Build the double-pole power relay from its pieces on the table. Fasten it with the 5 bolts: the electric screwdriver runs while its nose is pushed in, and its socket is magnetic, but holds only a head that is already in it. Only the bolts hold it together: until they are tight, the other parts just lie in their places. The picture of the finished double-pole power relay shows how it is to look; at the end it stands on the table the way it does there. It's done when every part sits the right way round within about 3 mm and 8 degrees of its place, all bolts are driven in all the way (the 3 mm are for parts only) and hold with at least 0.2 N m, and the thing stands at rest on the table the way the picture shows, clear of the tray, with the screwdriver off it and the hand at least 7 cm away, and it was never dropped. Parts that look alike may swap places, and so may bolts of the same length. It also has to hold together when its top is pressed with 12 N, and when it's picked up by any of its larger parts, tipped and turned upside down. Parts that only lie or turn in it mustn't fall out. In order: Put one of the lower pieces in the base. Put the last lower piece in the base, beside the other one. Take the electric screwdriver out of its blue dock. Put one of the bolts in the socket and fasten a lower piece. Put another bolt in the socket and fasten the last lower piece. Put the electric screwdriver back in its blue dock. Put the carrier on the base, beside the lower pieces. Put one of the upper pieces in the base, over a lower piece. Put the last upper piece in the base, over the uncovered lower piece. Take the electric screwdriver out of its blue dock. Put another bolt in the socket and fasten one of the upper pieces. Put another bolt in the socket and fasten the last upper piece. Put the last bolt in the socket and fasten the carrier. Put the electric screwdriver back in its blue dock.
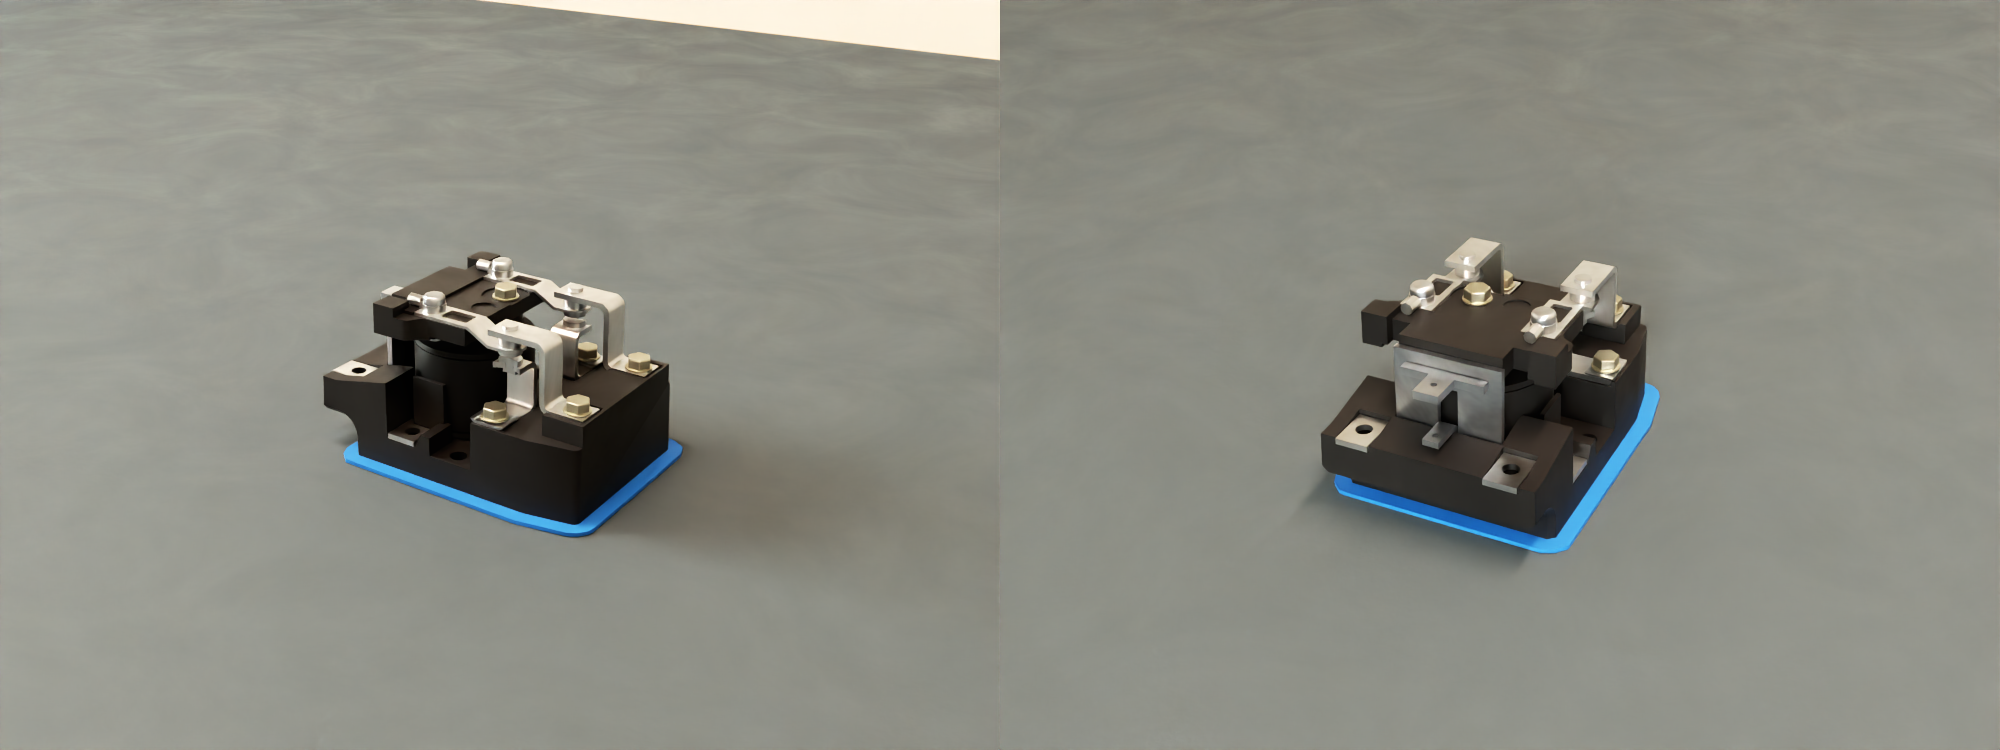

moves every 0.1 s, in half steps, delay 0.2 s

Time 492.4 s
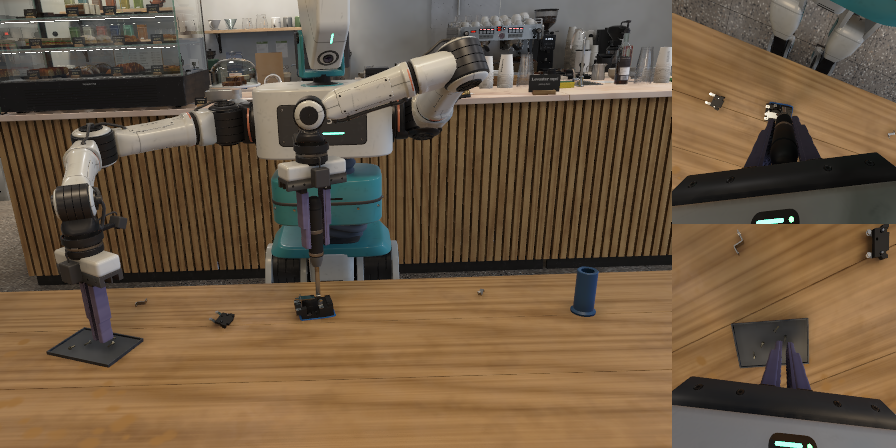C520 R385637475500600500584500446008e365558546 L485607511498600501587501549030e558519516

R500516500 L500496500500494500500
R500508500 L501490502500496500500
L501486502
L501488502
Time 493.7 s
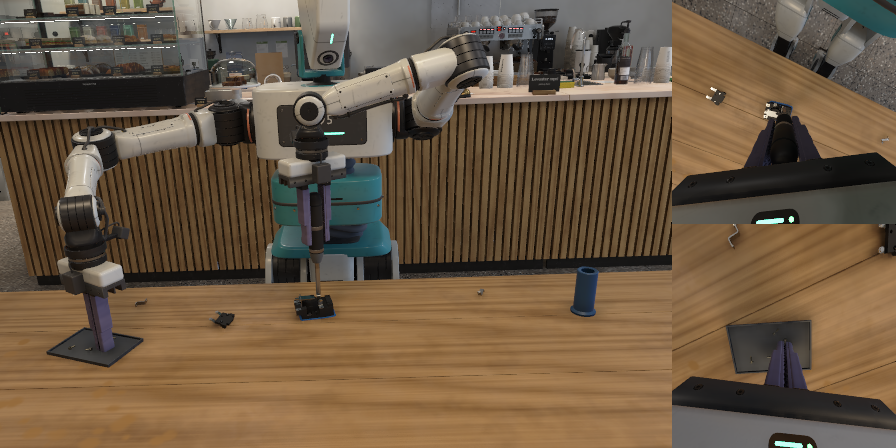C520 R385642475500600500584500446002e365559546 L485605511498600501584501554030e559518517

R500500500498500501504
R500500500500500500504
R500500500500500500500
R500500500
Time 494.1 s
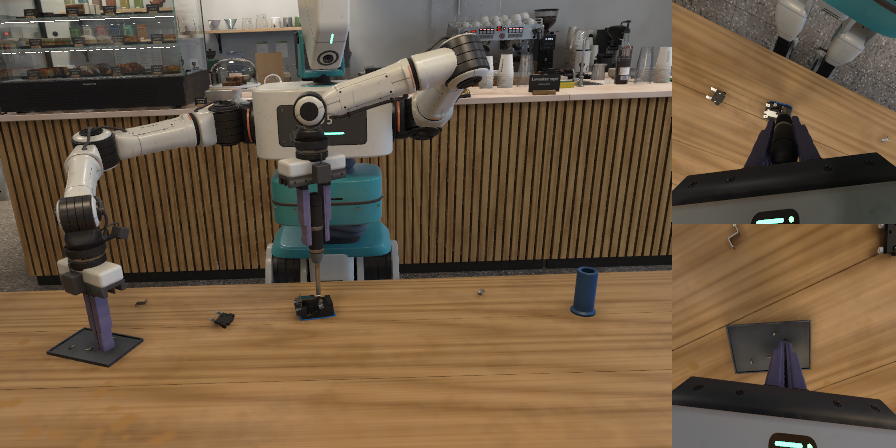C520 R385642475500600500584500446001e365559546 L485605511498600501584501554030e559518517

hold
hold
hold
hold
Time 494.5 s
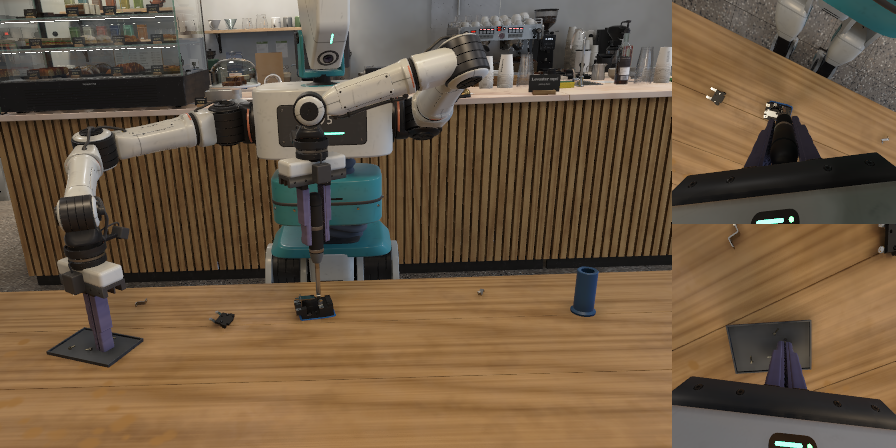C520 R385642475500600500584500446002e365559546 L485605511498600501584501554030e559518517

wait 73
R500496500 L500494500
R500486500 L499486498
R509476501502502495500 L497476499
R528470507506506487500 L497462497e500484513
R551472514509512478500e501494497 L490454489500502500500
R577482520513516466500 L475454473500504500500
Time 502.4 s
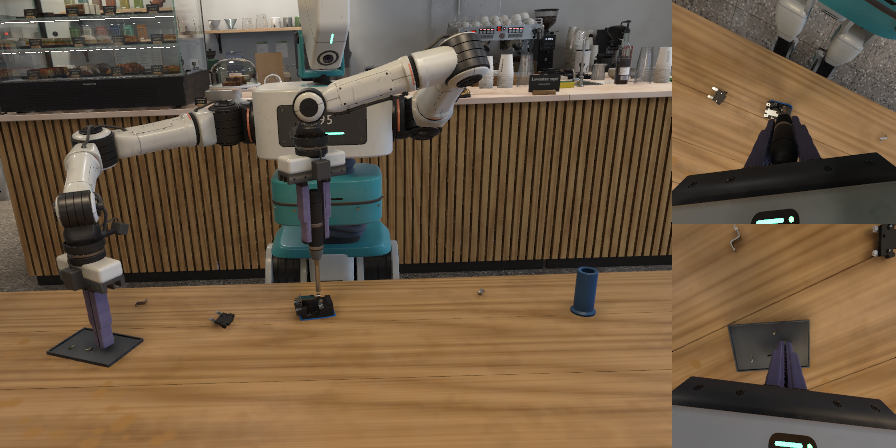C520 R386639475502600500584499446002e365559546 L485602511498600501584501555030e559517517

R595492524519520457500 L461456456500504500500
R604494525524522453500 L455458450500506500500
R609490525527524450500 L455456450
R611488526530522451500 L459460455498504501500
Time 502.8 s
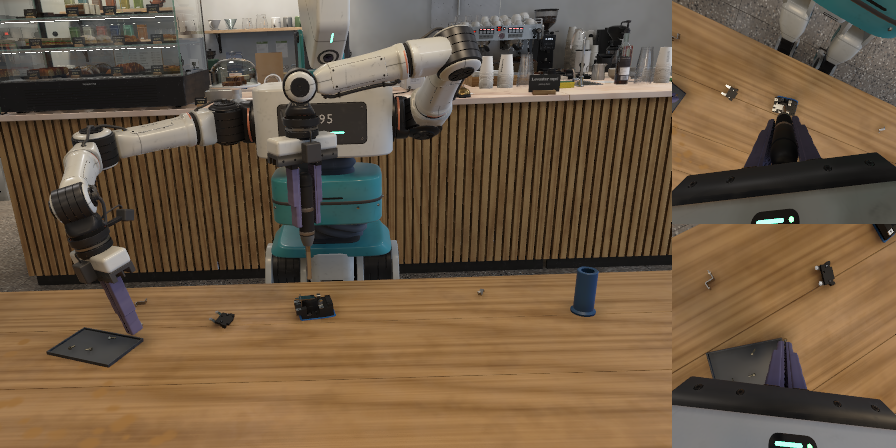C520 R402635480526596509575486436002e366559545 L480592505498600501585501553030e554515518

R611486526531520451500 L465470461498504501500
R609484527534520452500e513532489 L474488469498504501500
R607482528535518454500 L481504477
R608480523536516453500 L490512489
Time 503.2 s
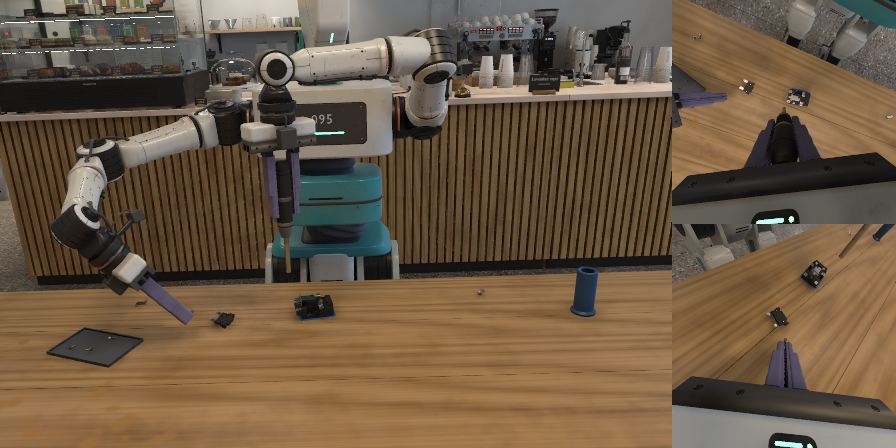C520 R427632485561576521556478420002e369567542 L471584495499600501587500550030e543516518

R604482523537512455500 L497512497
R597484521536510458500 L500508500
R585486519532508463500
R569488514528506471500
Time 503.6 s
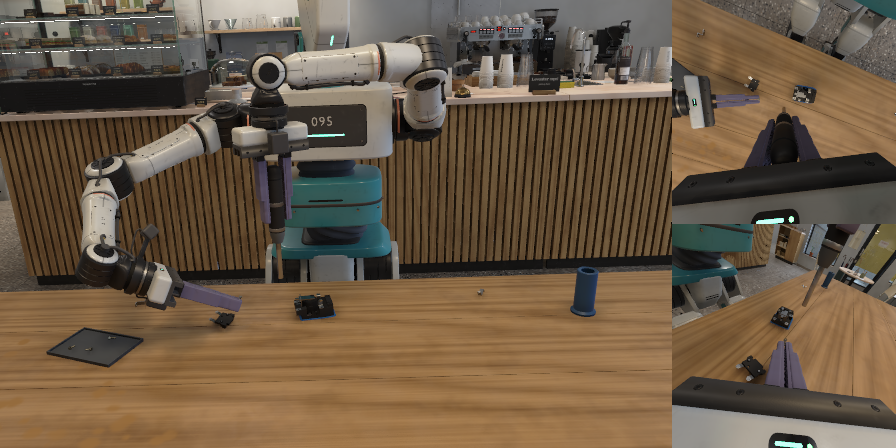C520 R451627491585543529539486409002e374576539 L468586492498600501587501549030e540519517

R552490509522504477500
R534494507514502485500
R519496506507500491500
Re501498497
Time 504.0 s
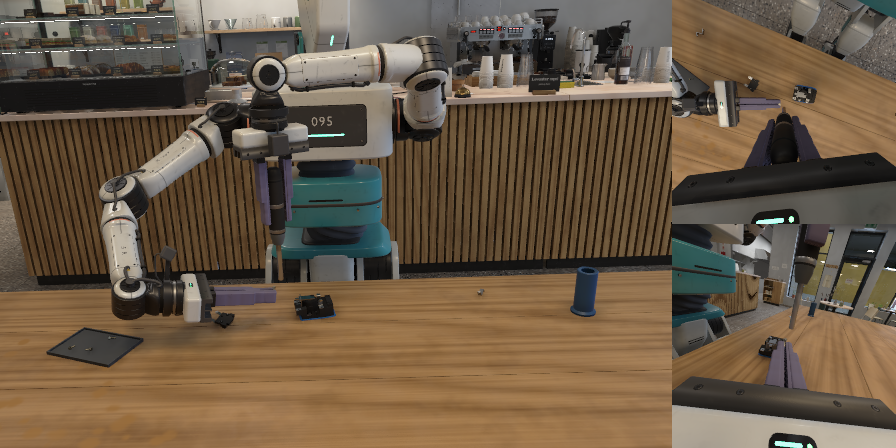C520 R467625494594515532532498405002e380586538 L468587492498600501587501549030e540519517

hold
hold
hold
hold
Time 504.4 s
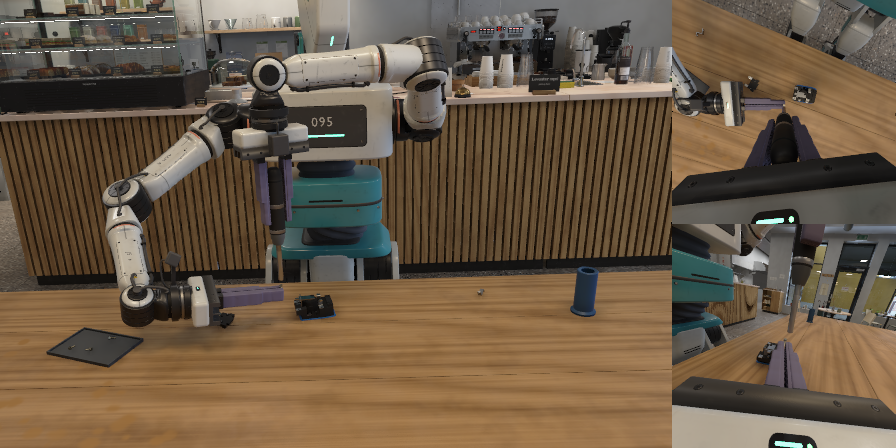C520 R469624494594510532532500405002e382588537 L469587492498600501587501549030e540519517

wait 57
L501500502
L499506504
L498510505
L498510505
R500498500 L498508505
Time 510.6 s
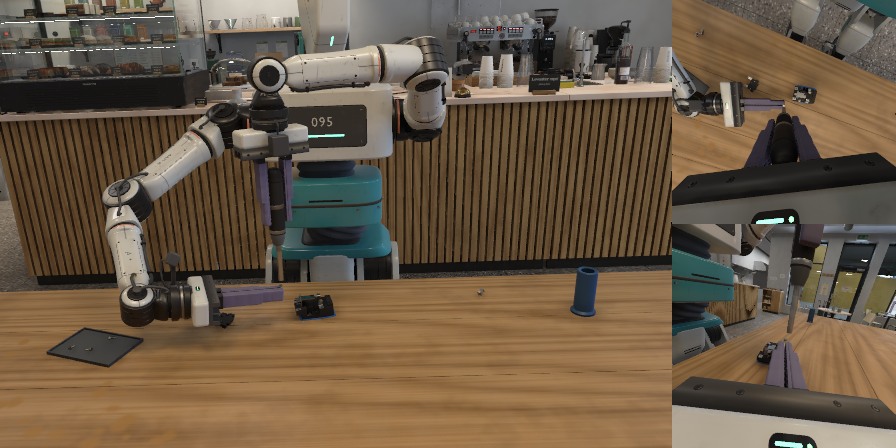C520 R469624494594510532532500405002e382588537 L468588493498600501587501549030e540519517

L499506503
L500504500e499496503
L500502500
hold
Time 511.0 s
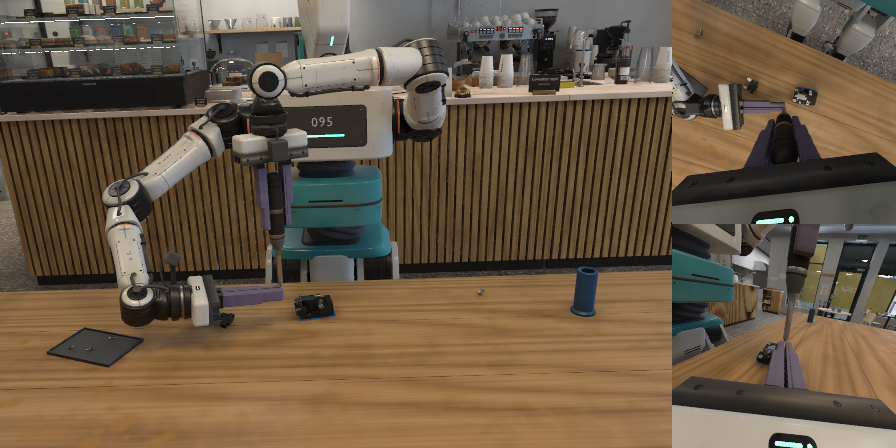C520 R469624494594510532532500405002e381587537 L468590494498600501587501549030e540520517

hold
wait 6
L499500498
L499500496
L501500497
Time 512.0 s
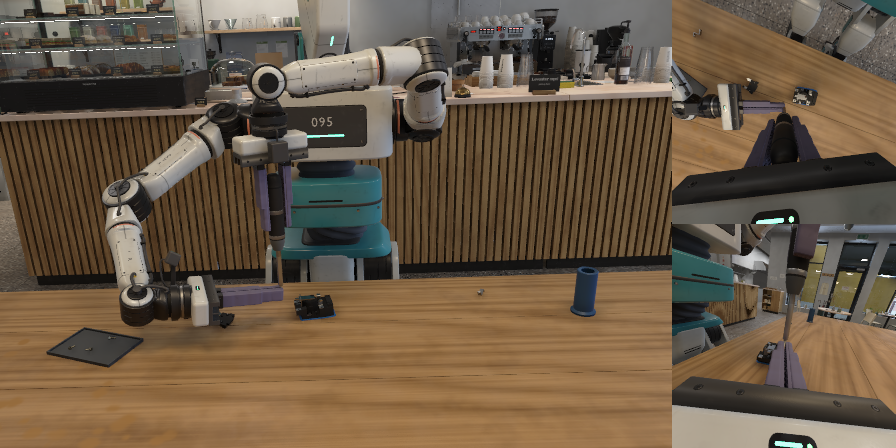C520 R469624494594510532532500405002e381587537 L468590494498600501587501549030e540519517

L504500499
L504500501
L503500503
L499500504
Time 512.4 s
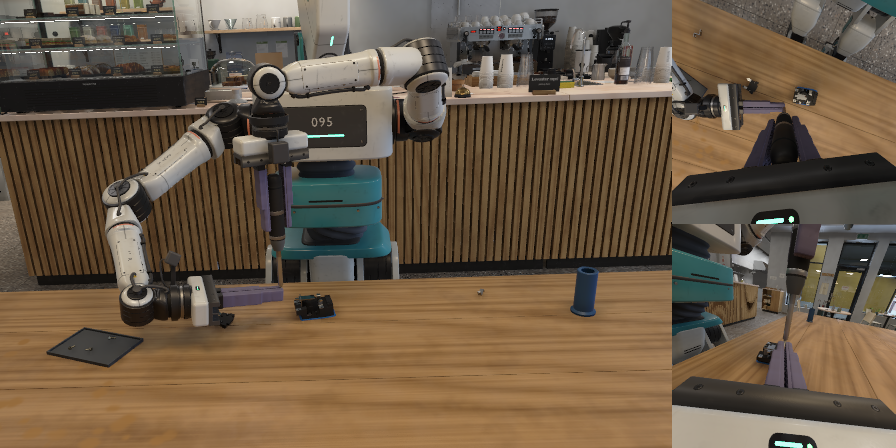C520 R469624494594510532532500405002e381587537 L468590493498600501587501549030e540520517

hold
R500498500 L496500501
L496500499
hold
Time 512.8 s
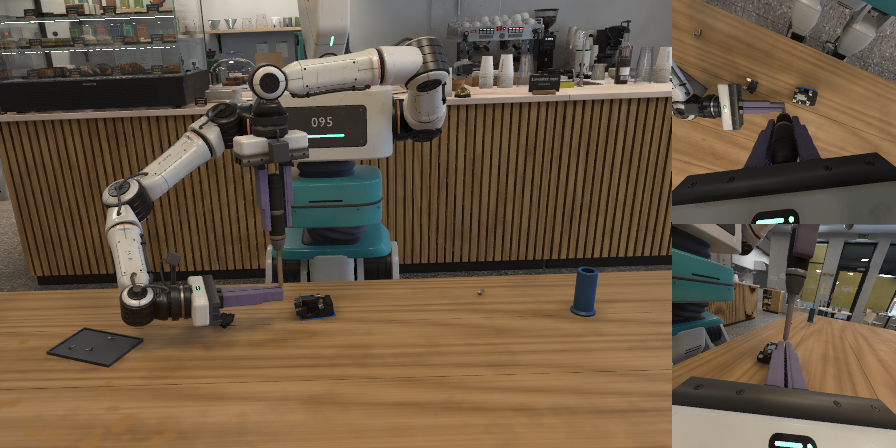C520 R469624494594510532532500405002e381587537 L468590494498600500587501549030e540519517

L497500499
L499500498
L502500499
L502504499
